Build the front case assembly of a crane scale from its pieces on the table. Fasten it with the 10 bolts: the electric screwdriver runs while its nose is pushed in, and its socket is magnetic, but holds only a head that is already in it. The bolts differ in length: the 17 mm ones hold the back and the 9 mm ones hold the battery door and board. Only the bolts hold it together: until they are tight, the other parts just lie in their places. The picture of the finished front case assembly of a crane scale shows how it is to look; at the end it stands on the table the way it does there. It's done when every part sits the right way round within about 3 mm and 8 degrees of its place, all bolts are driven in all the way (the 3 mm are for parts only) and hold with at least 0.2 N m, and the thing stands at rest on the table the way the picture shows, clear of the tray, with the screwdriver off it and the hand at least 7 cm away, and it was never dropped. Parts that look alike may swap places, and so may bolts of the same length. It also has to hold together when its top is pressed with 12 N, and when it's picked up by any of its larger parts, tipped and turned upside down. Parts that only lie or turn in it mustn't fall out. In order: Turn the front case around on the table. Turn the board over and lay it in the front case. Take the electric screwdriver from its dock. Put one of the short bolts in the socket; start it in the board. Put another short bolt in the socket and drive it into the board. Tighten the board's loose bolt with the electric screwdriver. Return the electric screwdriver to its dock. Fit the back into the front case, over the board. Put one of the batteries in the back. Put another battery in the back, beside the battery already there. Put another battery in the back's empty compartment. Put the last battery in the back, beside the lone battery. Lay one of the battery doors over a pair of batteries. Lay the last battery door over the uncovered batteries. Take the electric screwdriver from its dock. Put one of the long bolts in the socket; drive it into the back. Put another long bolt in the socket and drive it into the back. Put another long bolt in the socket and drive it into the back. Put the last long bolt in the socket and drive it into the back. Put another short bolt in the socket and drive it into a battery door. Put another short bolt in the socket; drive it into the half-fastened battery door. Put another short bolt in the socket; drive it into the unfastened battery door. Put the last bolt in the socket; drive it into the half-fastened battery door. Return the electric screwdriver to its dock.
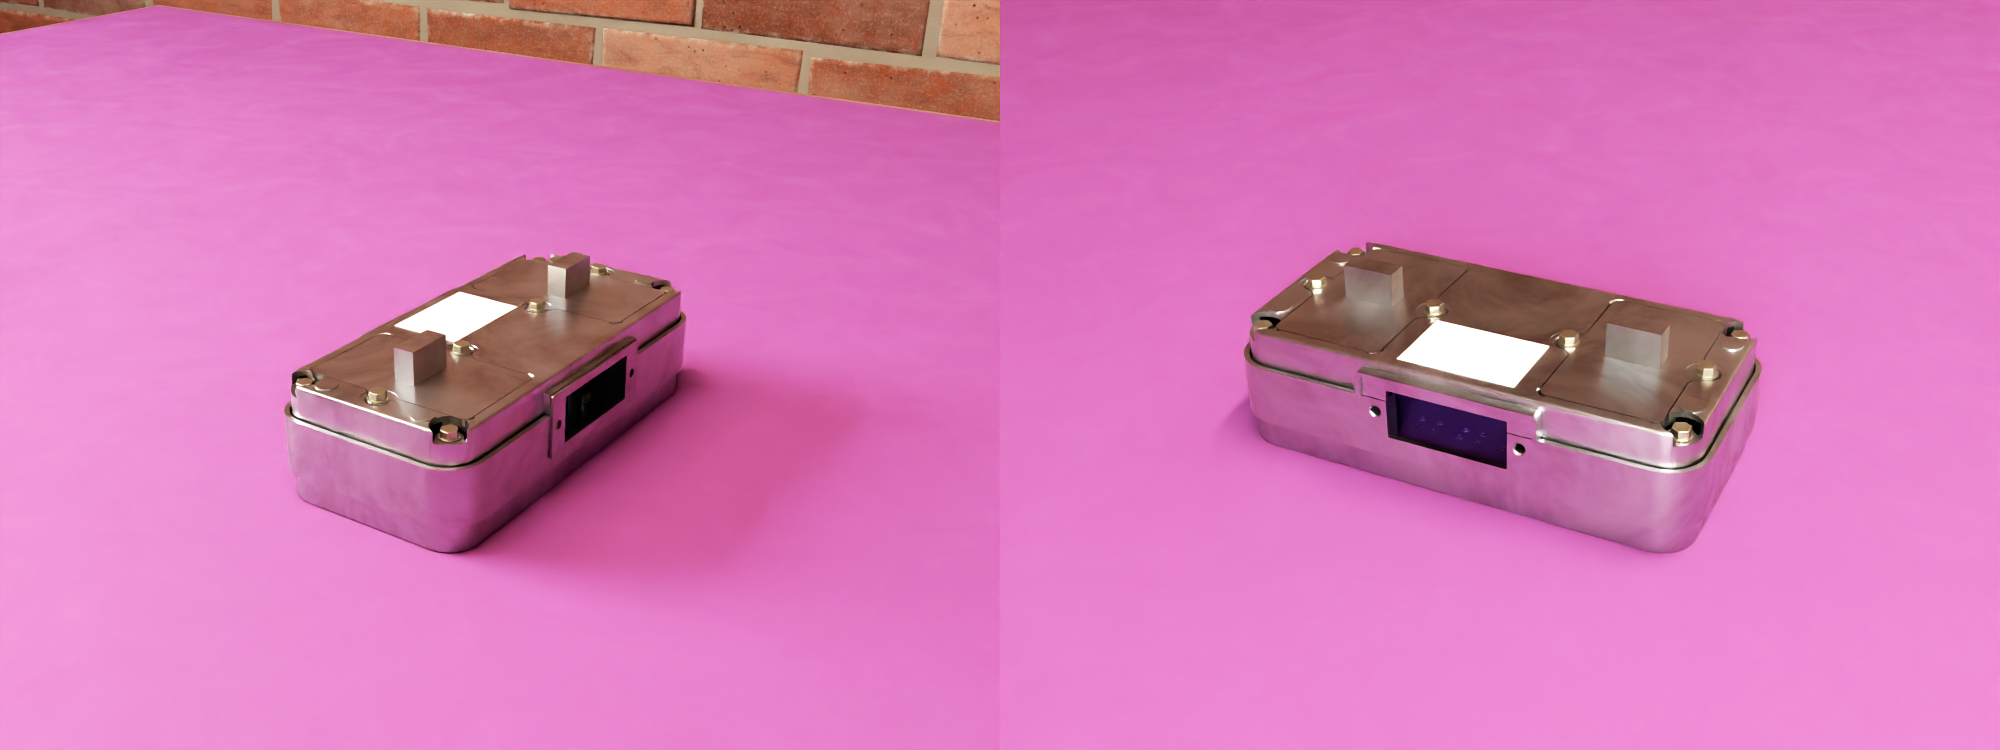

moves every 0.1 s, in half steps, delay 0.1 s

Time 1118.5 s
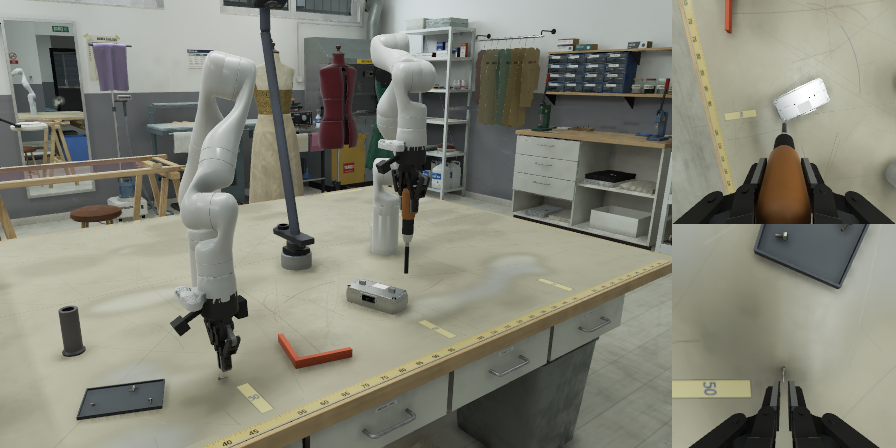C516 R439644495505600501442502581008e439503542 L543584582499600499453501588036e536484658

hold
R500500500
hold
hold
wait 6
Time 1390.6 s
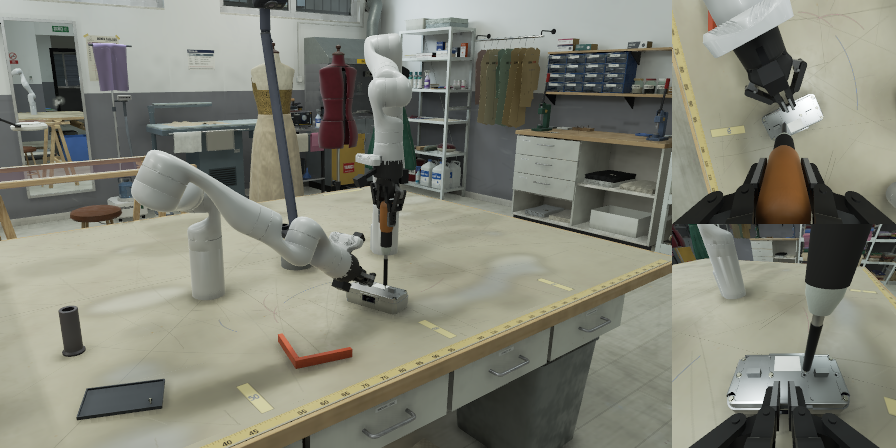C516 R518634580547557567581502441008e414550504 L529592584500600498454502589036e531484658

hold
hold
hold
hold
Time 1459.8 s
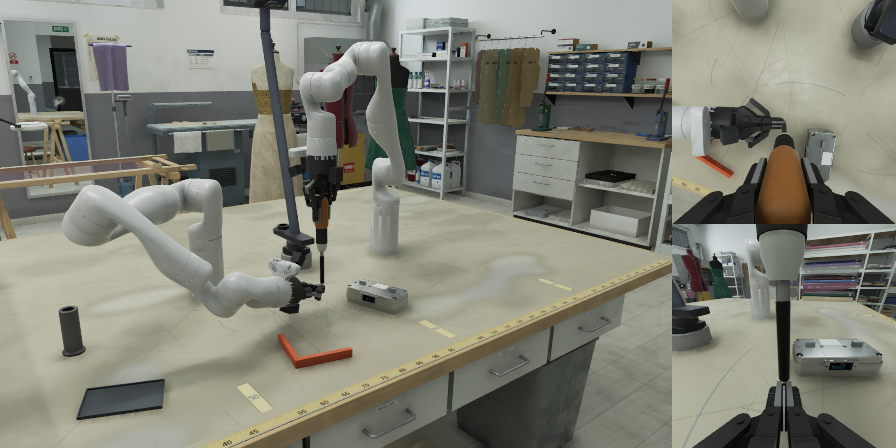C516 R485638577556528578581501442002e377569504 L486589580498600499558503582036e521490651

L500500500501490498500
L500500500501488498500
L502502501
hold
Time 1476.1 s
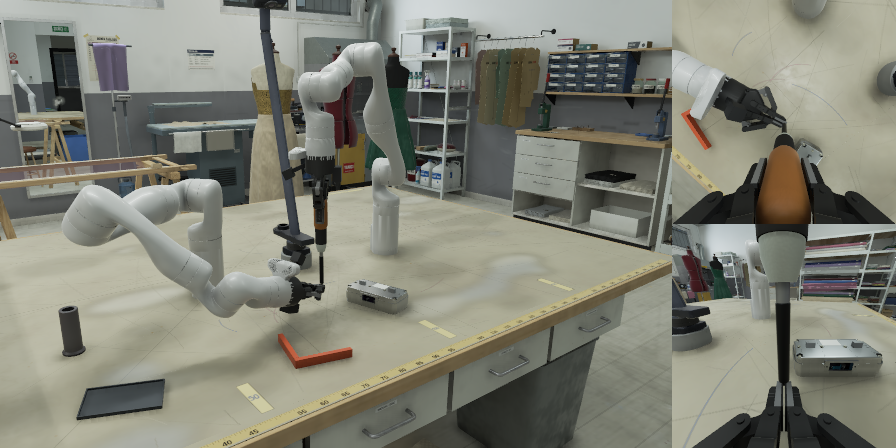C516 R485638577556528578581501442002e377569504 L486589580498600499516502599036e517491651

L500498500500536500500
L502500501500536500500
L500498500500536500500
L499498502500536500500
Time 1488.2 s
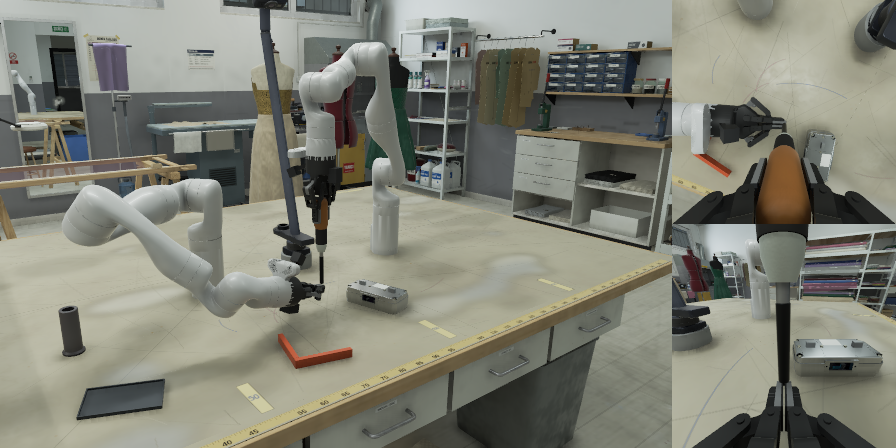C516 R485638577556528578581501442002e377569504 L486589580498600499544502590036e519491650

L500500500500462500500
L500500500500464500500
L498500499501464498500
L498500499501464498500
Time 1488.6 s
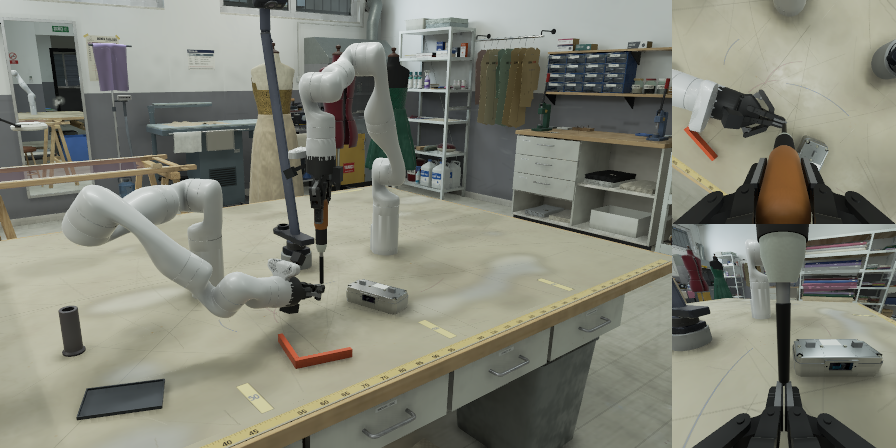C516 R485638577556528578581501442002e377569504 L486589580499600499518502598036e517491651

L500500500500464500500
L502500501500464500500
L500498500500464500500
L500500500500464500500
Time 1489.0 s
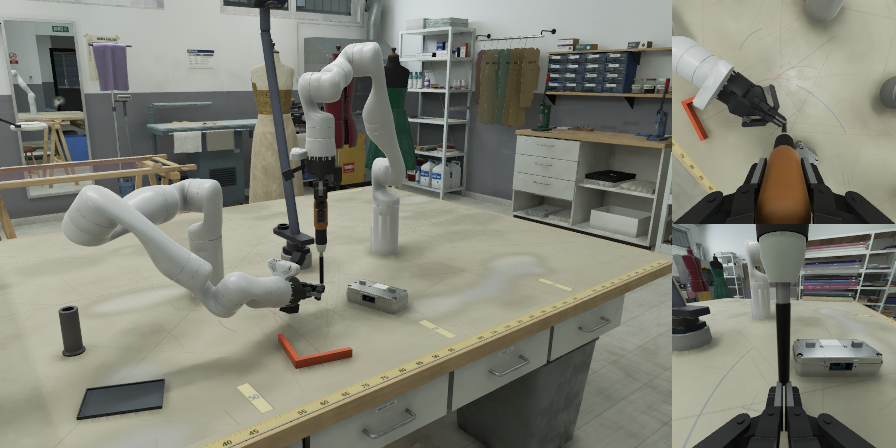C516 R485638577556528578581501442002e377569504 L486589580499600498491502600036e515491652

L501500498500464500500
L500500500501464498500
L500500500501464498500
L500500500500464500500
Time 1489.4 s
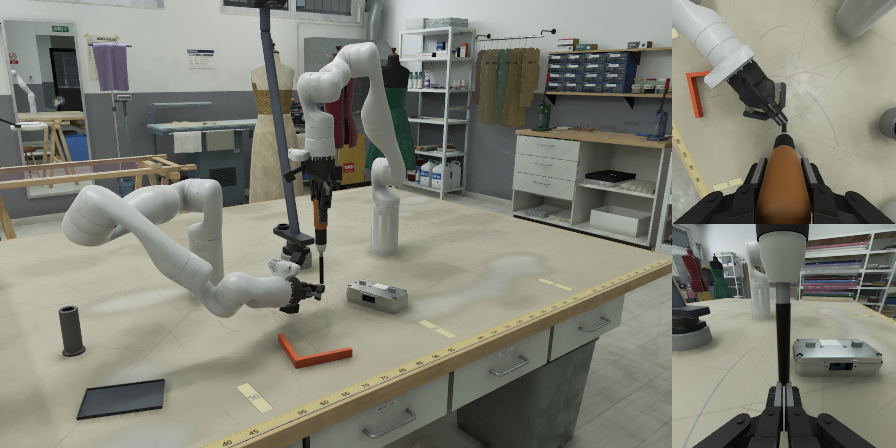C516 R485638577556528578581501442002e377569504 L486589579500600498464502593036e513491652

L501498498500464500500
L500498500500470500500
L500500500500492500500
L500500500500510500500
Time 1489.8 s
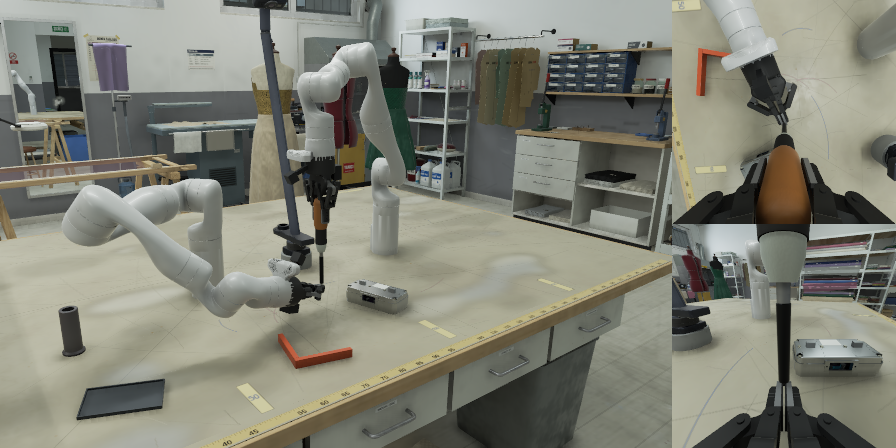C516 R485638577556528578581501442002e377569504 L487589579500600498448502585036e512491653

L500500500500512500500
hold
hold
L500500500
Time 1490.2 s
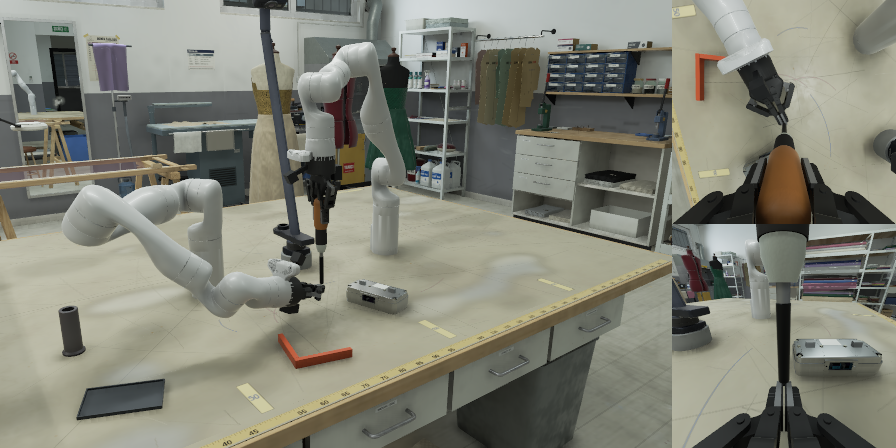C516 R485638577556528578581501442002e377569504 L487589579500600498452502588036e512491652

hold
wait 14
L500498500500508500500
L500498500500522500500
L500500500500532500500
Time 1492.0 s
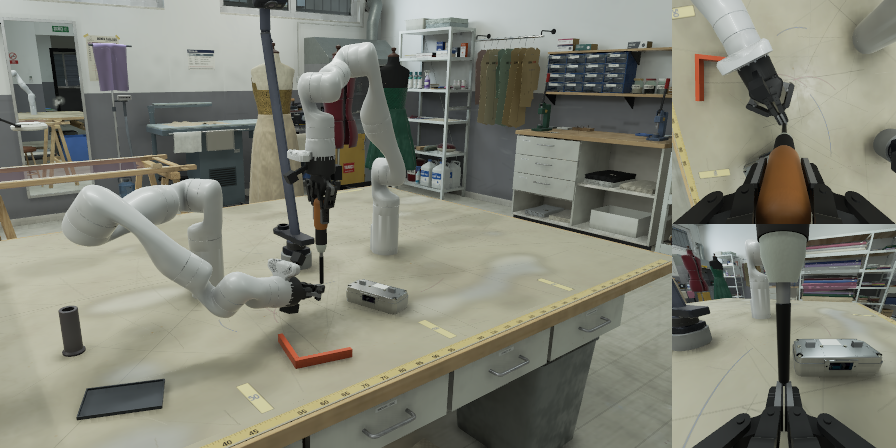C516 R485638577556528578581501442002e377569504 L486589579500600498456502590036e513491652

L500500500500536500500
L500500500500538500500
L500500500500536500500
L500500500500536500500
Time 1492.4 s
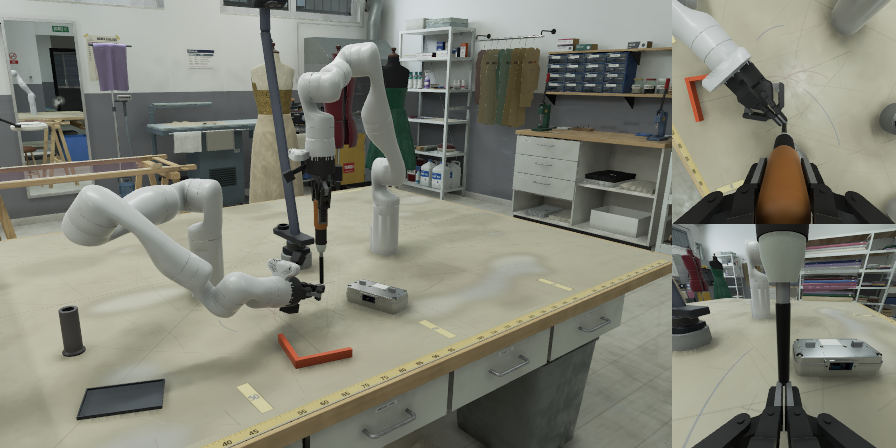C516 R485638577556528578581501442002e377569504 L486589579499600498482502598036e515491651

L499498502500536500500
L499498502500536500500
L500500500500536500500
L500500500500536500500
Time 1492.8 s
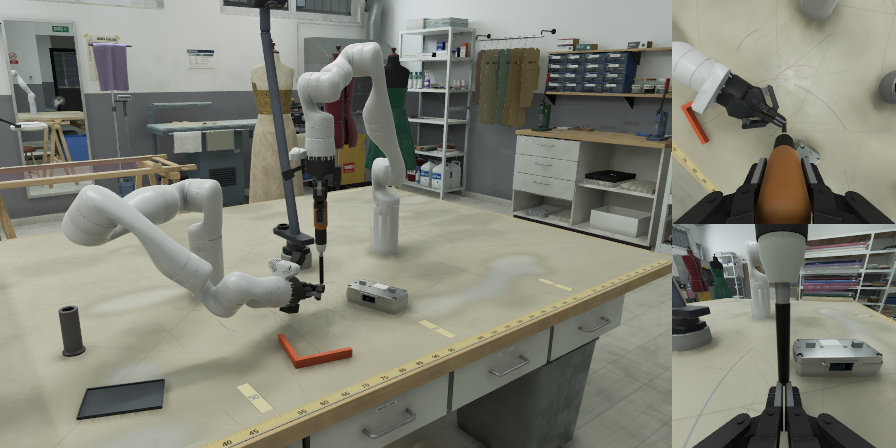C516 R485638577556528578581501442002e377569504 L486589580499600498509502600036e516491651

L500500500500536500500
L500500500500536500500
L502500501500536500500
L502498501500536500500
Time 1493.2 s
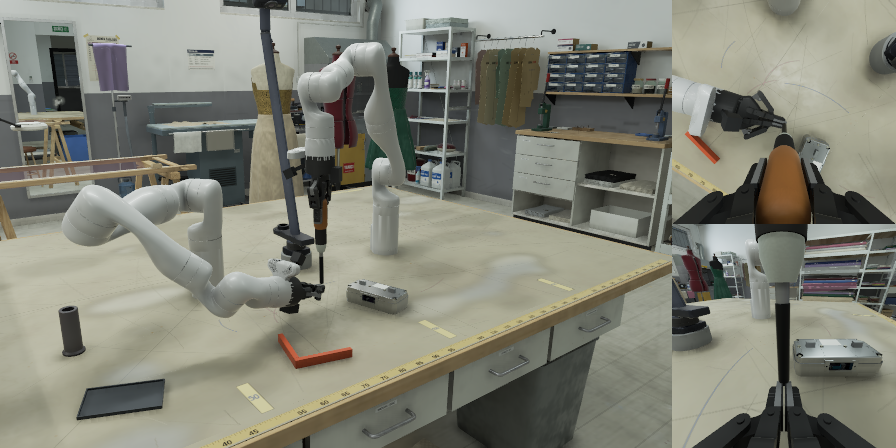C516 R485638577556528578581501442002e377569504 L486589580498600499536502593036e518491650

L499498502500536500500
L500500500500536500500
L500500500500518500500
L500500500500494500500
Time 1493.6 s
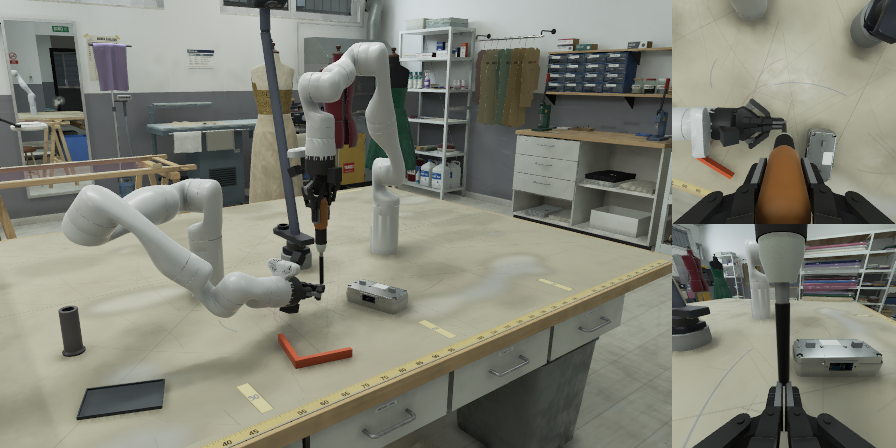C516 R485638577556528578581501442002e377569504 L486589580498600499558502581036e520491650

L500500500500486500500
hold
hold
hold
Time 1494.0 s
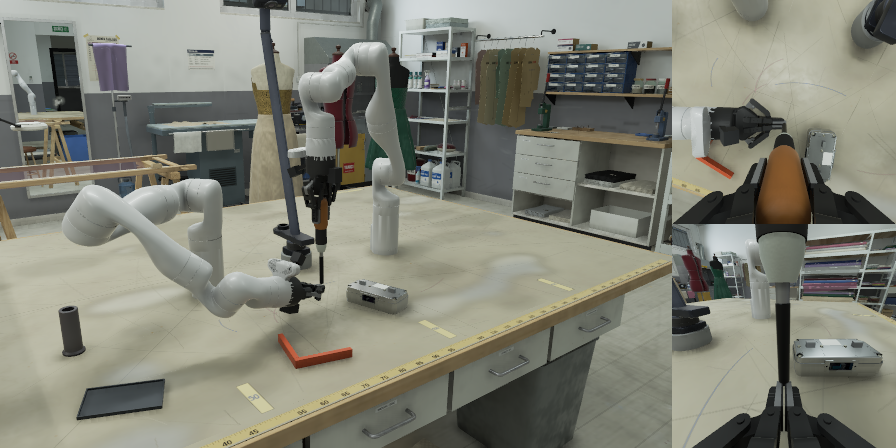C516 R485638577556528578581501442002e377569504 L486589580498600499553502585036e519491650

hold
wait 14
L500498500500490500500
L500498500500474500500
L500498500500466500500
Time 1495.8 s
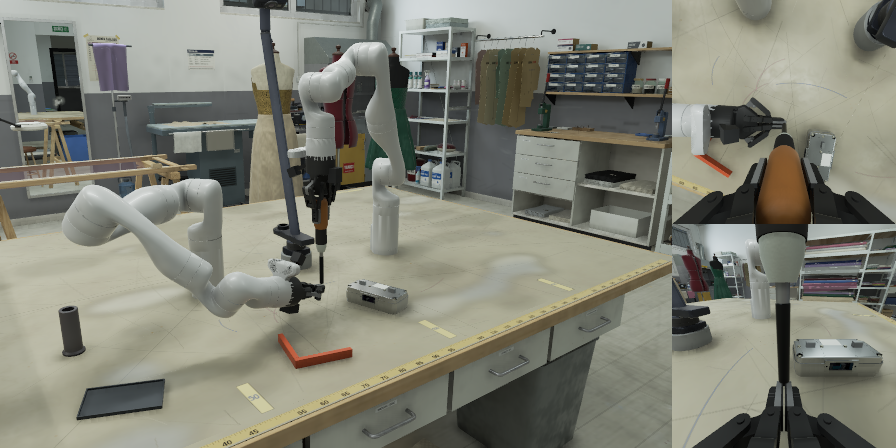C516 R485638577556528578581501442002e377569504 L486589580498600499546502589036e519491650

L500500500500464500500
L500500500500462500500
L498500499501464498500
L498500499501464498500
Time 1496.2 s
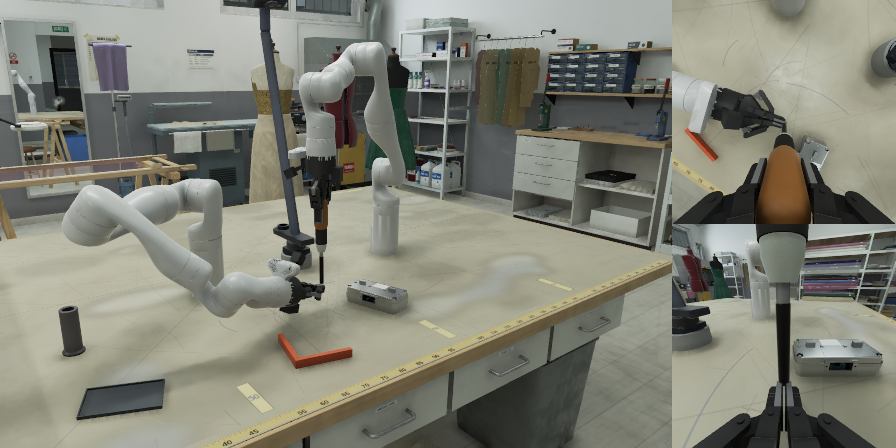C516 R485638577556528578581501442002e377569504 L486589580499600499520502598036e517491651

L501500498500464500500
L503500499500464500500
L500498500500464500500
L500500500500464500500
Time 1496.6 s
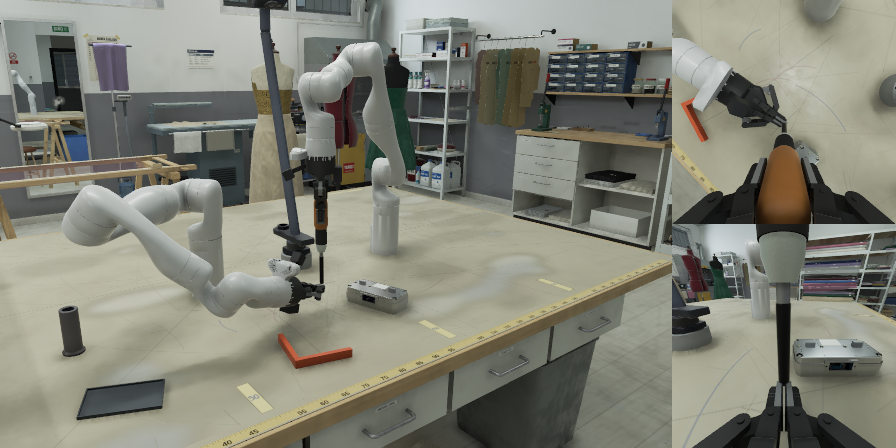C516 R485638577556528578581501442002e377569504 L486589579499600498492502600036e515491651

L500500500500464500500
L500500500501464498500
L500500500501464498500
L503500499500464500500
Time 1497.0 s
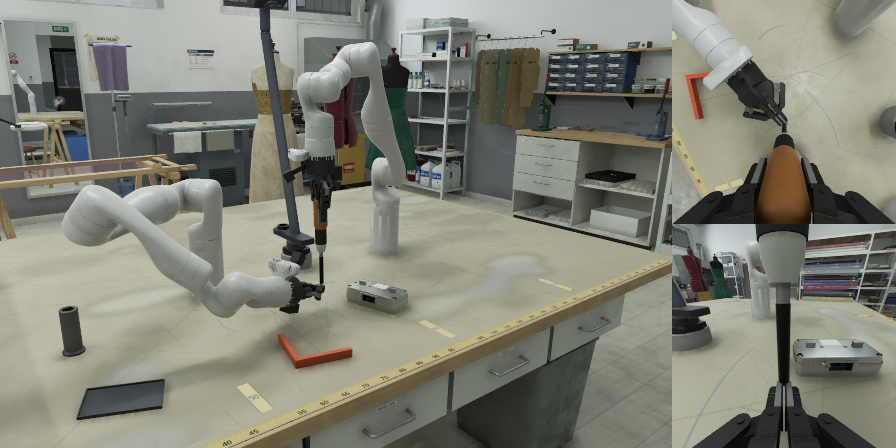C516 R485638577556528578581501442002e377569504 L486589579500600498466502594036e513491652

L502498501500464500500
L500498500501466498500
L498500499501486498500
L500500500500508500500
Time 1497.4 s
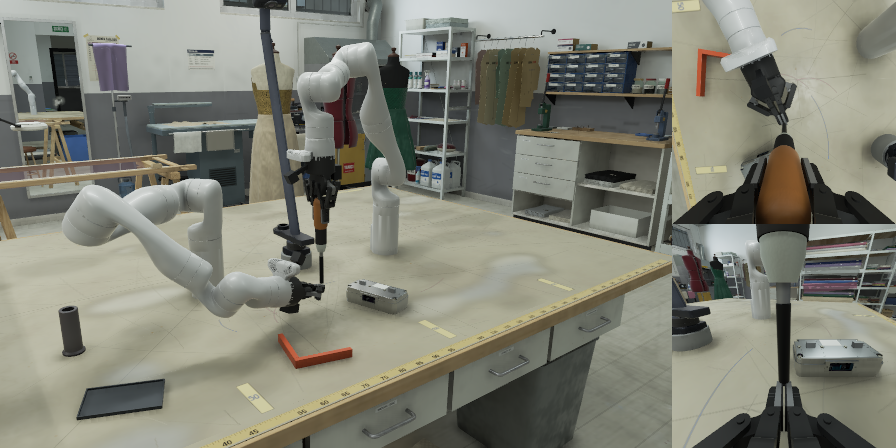C516 R485638577556528578581501442002e377569504 L487589579500600498447501585036e511491652

L502500501500512500500
L500500500500506500500
hold
hold
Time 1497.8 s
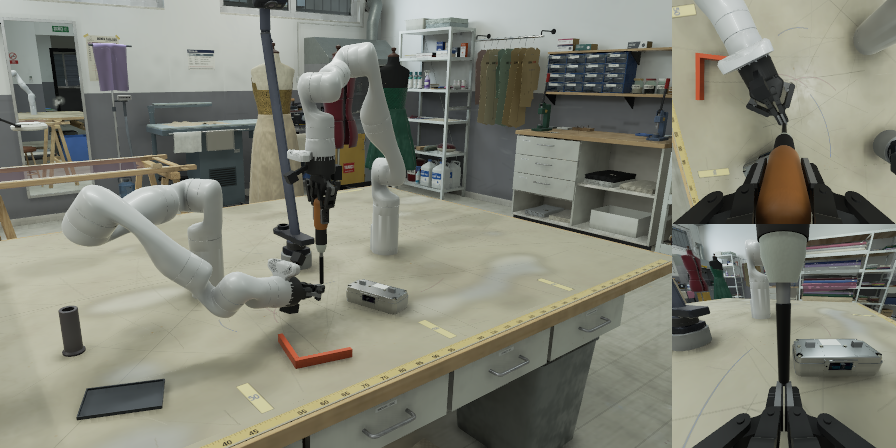C516 R485638577556528578581501441002e377569504 L487589579500600498452501588036e512491652

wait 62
L500498500
L500494500
L500490500
L500486500
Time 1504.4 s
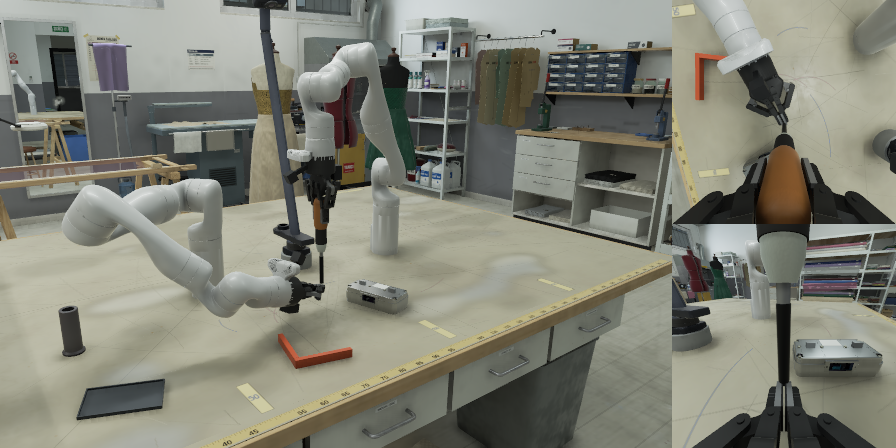C516 R485638577556528578581501442002e377569504 L486589579500600498452501588036e512491652

L500482500
L500480500
hold
hold
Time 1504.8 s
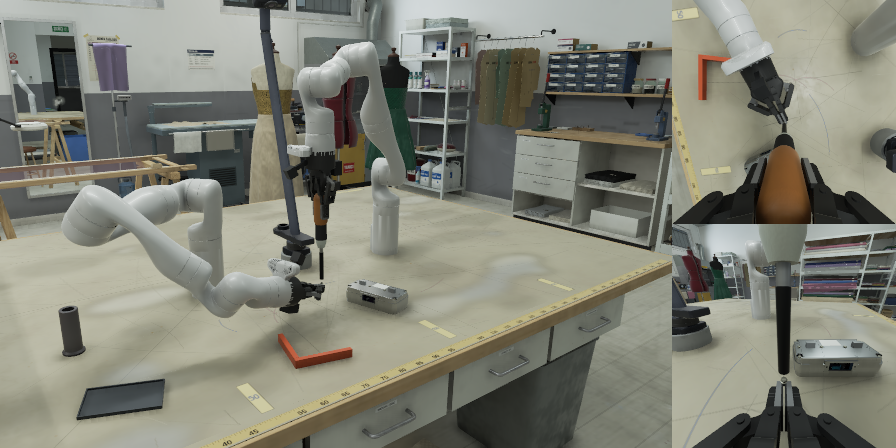C516 R485638577556528578581501442002e377569504 L487586579500600498452501588036e512491653

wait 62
R500500500496500503500 L500496500
R500498500490500506500 L500490500499504502500
R500498500485500512500 L502486501
R498498499481500515500
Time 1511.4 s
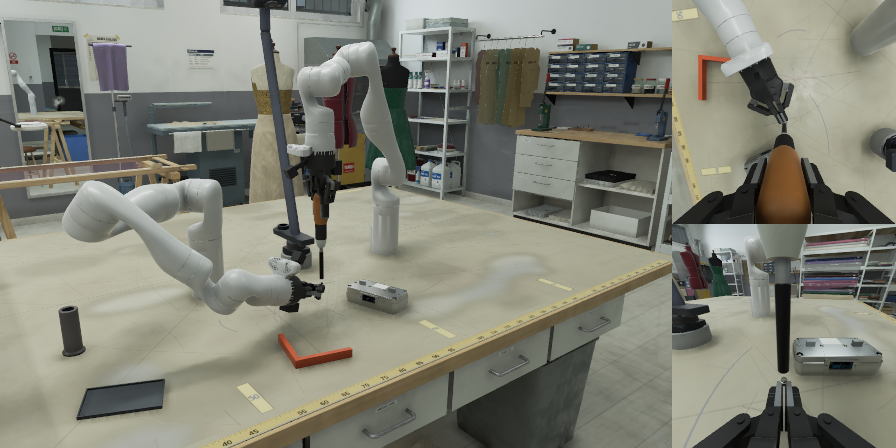C516 R485638577555531577581500442002e378565504 L486586579499600498453501588036e513491653

R498498499478500516500
R498498499479500514500
R498498499486500511500
R498498499493500505500
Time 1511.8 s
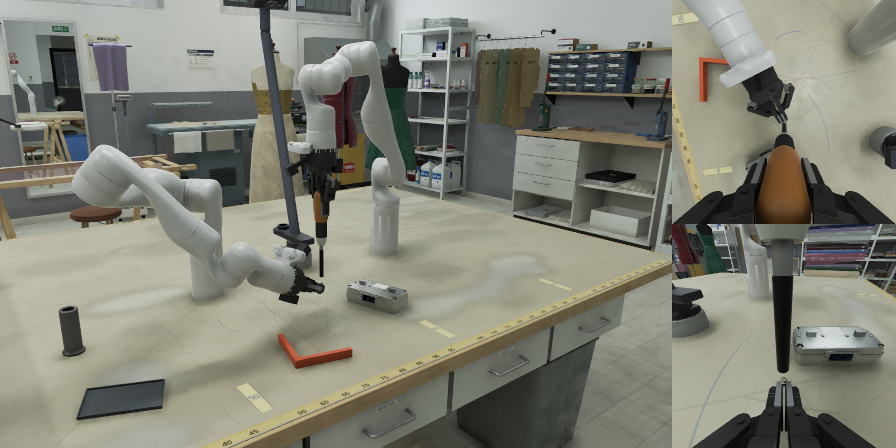C516 R485637577550549571581501442002e386545508 L487585579499600498453501588036e513490653

hold
hold
hold
hold
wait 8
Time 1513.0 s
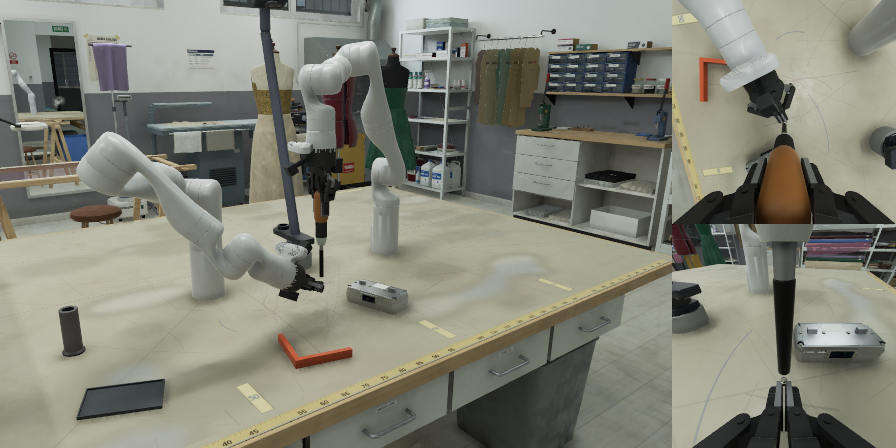C516 R485637576550551570581501442002e386544508 L487585579499600498453501588036e513490653

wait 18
L500498500500502500500
L500498500500512500500
L500500500500524500500
L499500502500532500500
L499500502500534500500
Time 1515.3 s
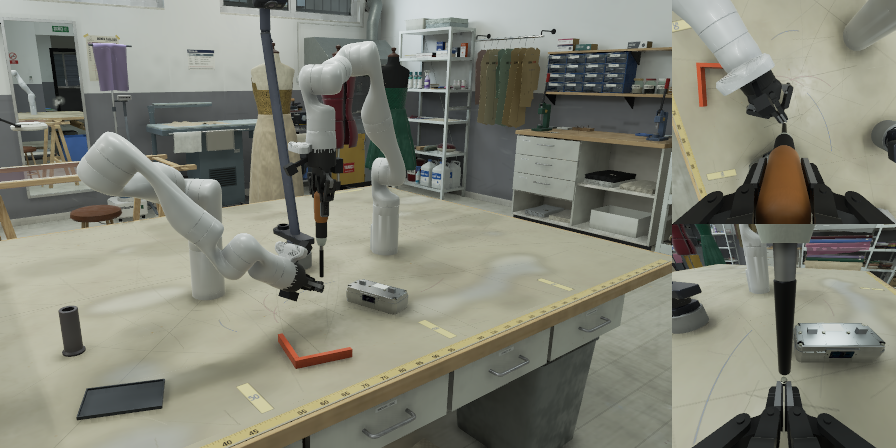C516 R485637576550551570581501442002e386544508 L487585579499600498464501593036e514490653

L500500500500534500500
L502500501500534500500
L500500500500534500500
L499500502500534500500
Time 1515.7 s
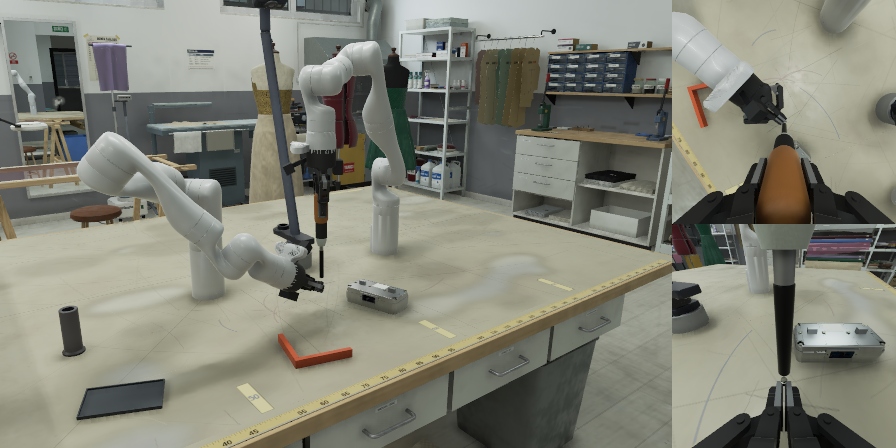C516 R485637576550551570581501442002e386544508 L487586580498600499490501599036e516490652

L500500500500534500500
L500500500500534500500
L500500500500534500500
L500500500500534500500
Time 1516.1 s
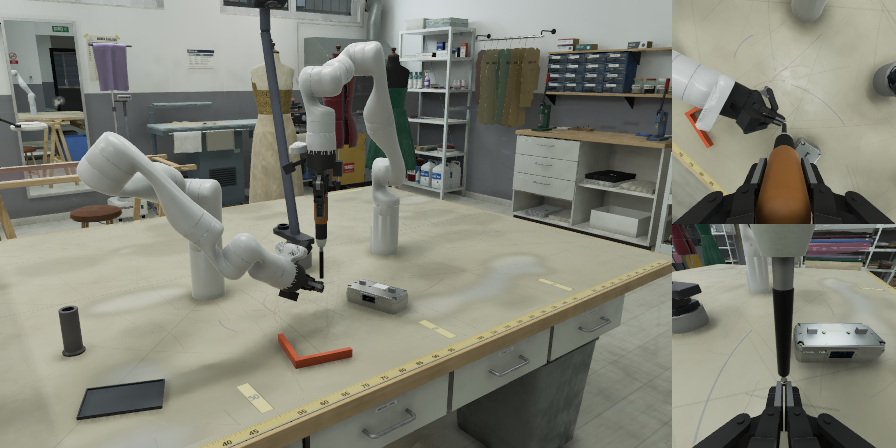C516 R485637576550551570581501442002e386544508 L486586580498600499516501599036e517490651

L500502500500534500500
L500502500500534500500
L500500500500536500500
L500500500500534500500
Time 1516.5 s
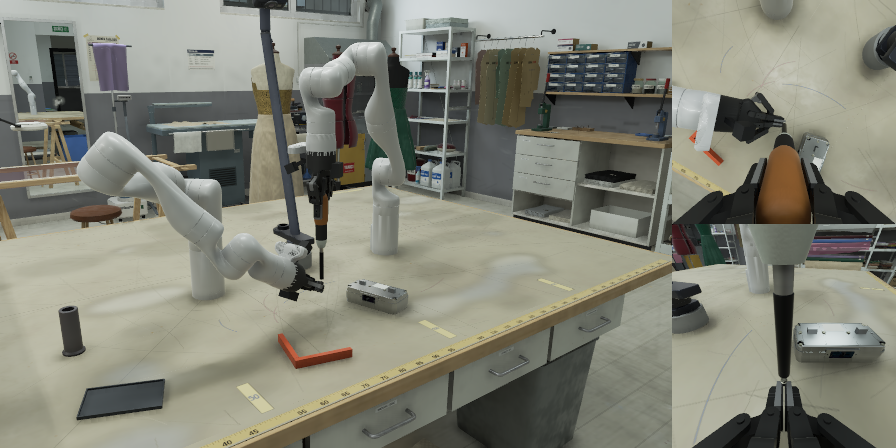C516 R485637576550551570581501442002e386544508 L486587580498600499541501591036e519490650

L500500500499524502500
hold
hold
hold
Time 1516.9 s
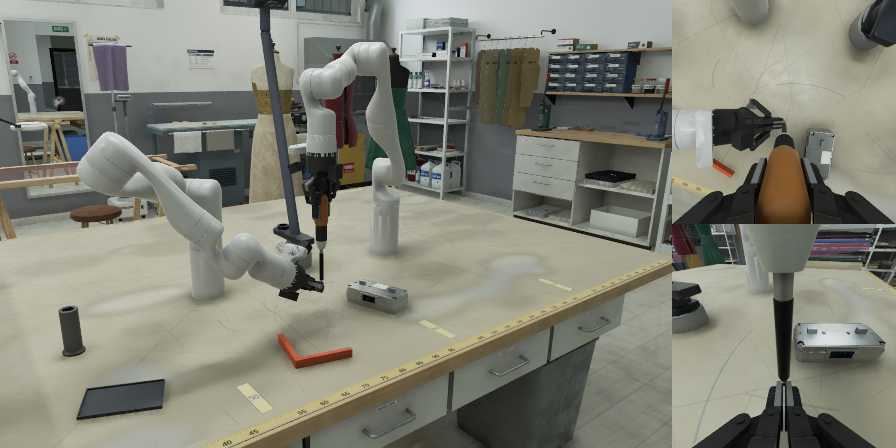C516 R485637576550551570581501442002e386544508 L486587580497600499553502585036e520490650

hold
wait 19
L503502499
L505504498501500503500
L504506500
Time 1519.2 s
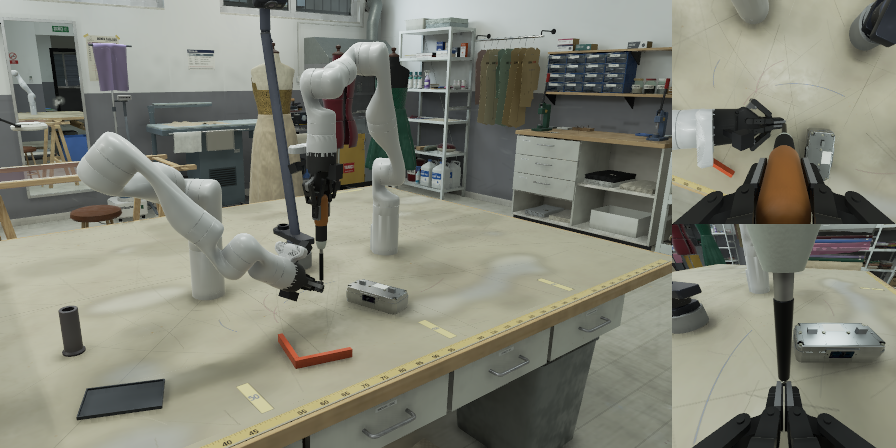C516 R485637576550551570581501442002e386544508 L486588580497600500553502585036e520490650

L502504501
L499502502
L501502498
hold
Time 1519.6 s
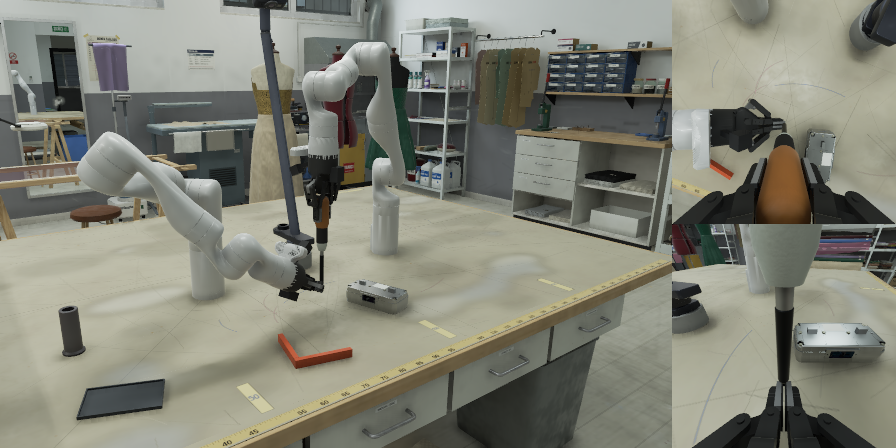C516 R485637576550551570581501442002e386544508 L487589580496600500553502585036e521490650

hold
hold
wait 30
L500498500500494500500
L499498502500480500500
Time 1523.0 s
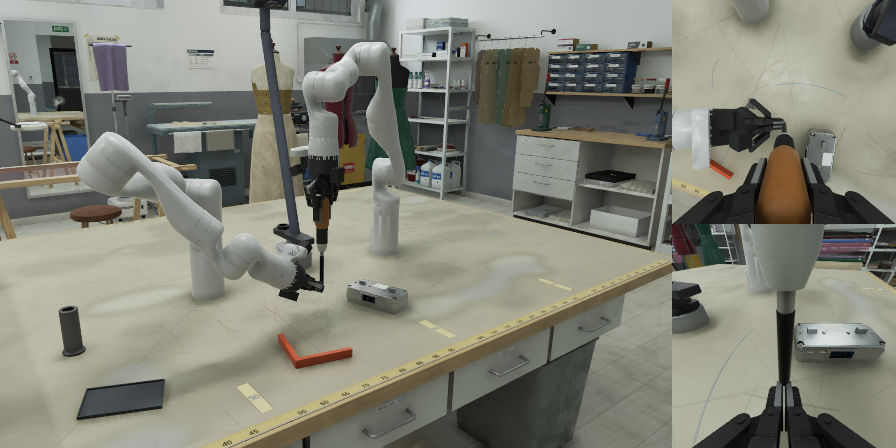C516 R485637576550551570581501442002e386544508 L487589580496600500552502586036e520490650

L499498502500470500500
L499498502500464500500
L502498501500464500500
L500498500500464500500
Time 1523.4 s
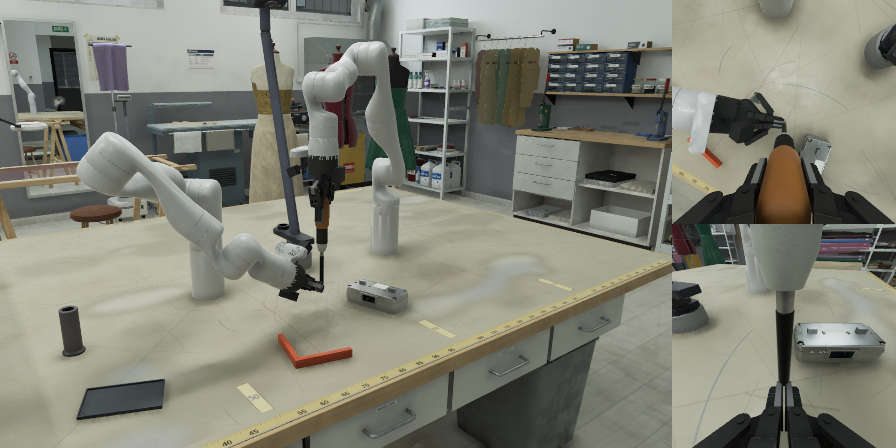C516 R485637576550551570581501442002e386544508 L487589580496600499529502596036e519490651

L500498500500464500500
L499498502500464500500
L499498502500464500500
L500498500500464500500
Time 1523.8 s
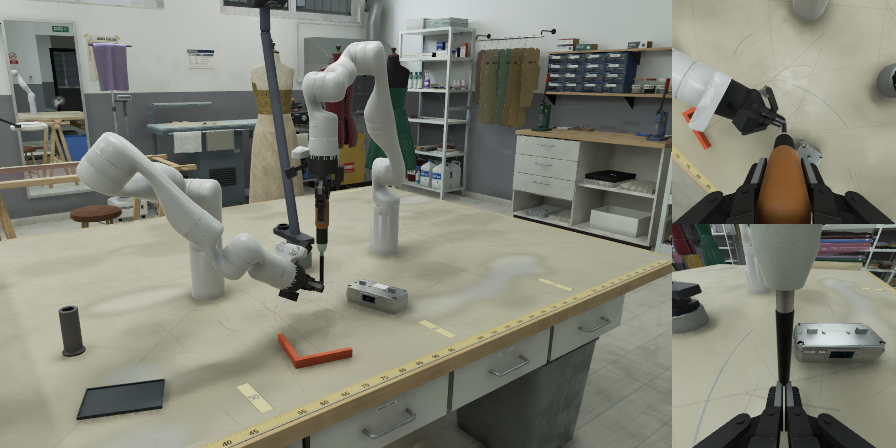C516 R485637576550551570581501442002e386544508 L487589580497600498501502600036e517490653

L500498500500464500500
L500500500500464500500
L500498500500464500500
R500498500 L499498502500464500500
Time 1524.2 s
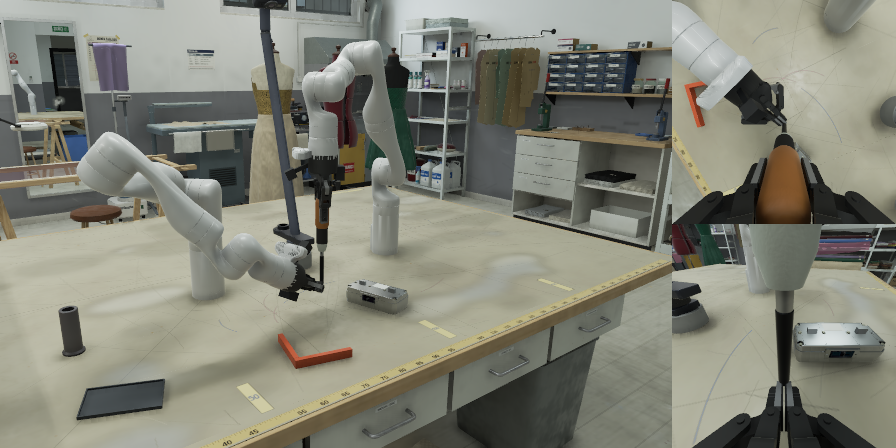C516 R485637576550551570581501442002e386544508 L487589580497600497474502597036e515490653

L499498502500464500500
L499498502500464500500
L500500500500464500500
L500500500500478500500
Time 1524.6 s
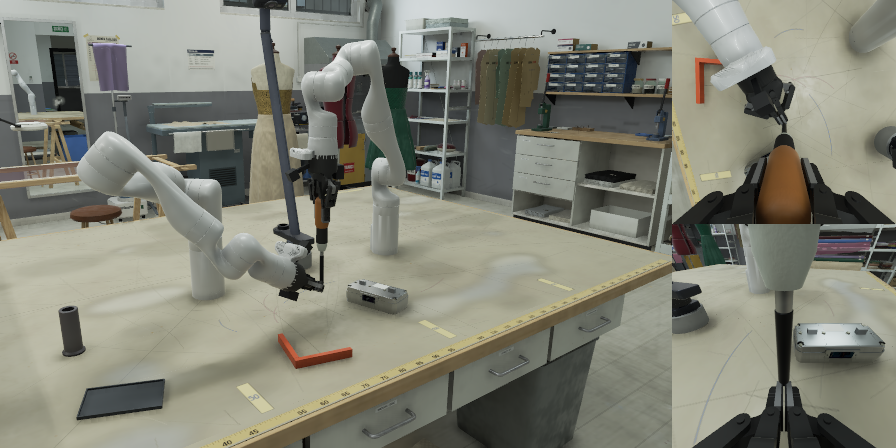C516 R485637576550551570581501442002e386544508 L487589580498600496449502586036e513490655

L500498500500502500500
L500496500500514500500
L500498500
hold
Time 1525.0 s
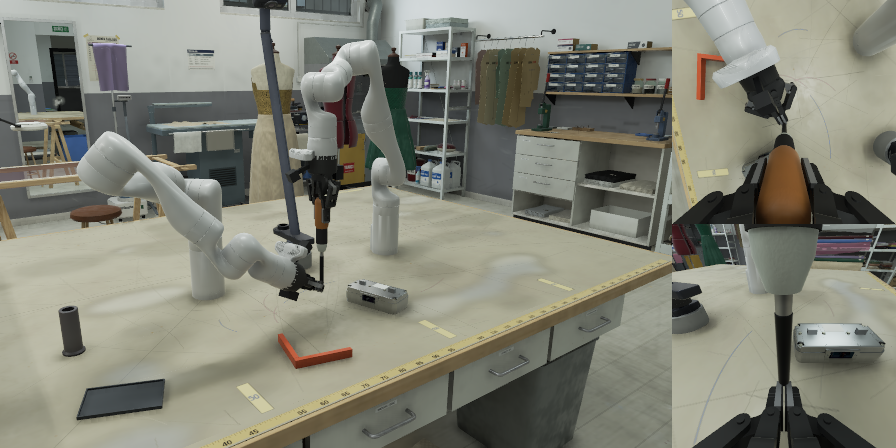C516 R485637576550551570581501442002e386544508 L487589580498600496452502588036e513490654

hold
L500498500
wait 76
R500500500500500500514
R500502500500500500503
hold
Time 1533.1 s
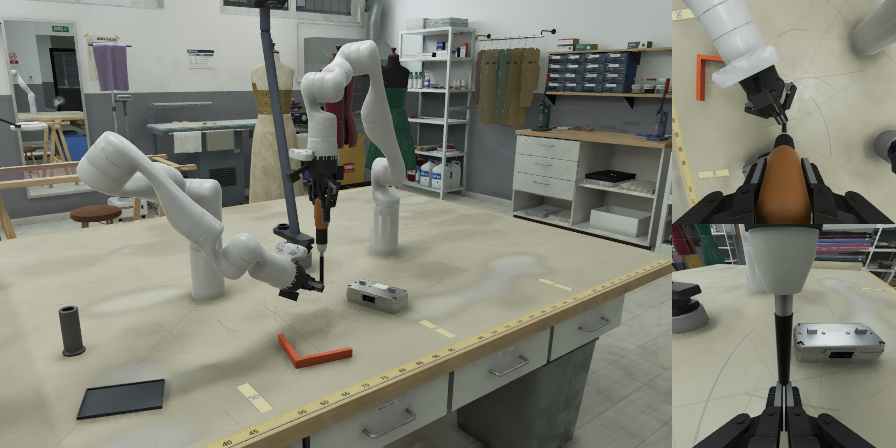C516 R485637576550551570581501442006e386544508 L487589580498600497452502588036e513490654

hold
hold
hold
hold
hold
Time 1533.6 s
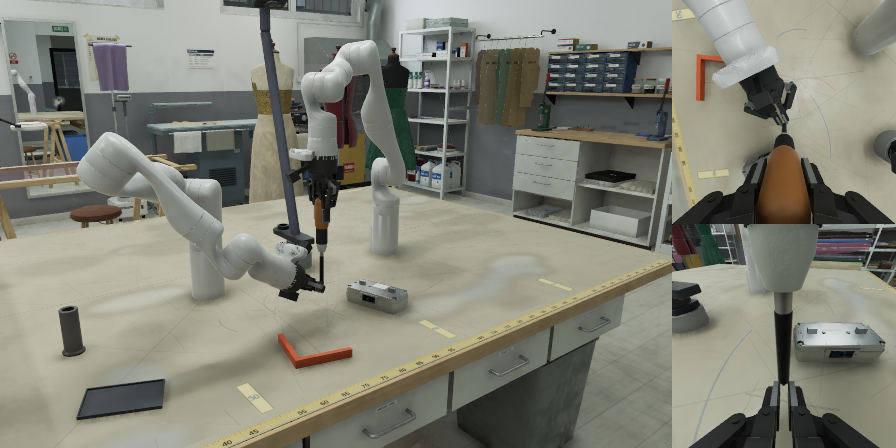C516 R485637576550551570581501442008e386544508 L487589580498600497452502588036e513490654

hold
hold
hold
hold
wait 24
